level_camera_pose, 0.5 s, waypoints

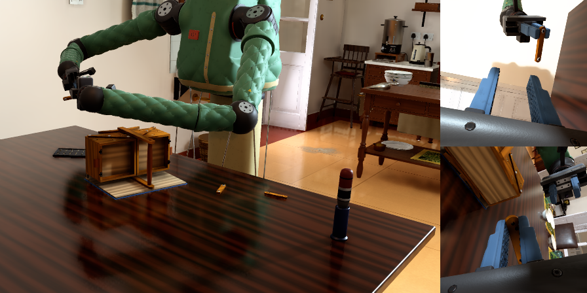R -524 384 2013, 44 30 -84, -4 -93 -36, 14. L -487 332 1849, -46 1 89, 1 100 -1, 36. Camera 631, 1 27 96, 100 -5 0
R369596753544530416496407464014 L378583712454501589501600499036

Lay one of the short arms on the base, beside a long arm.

R377585732546501411500400499000
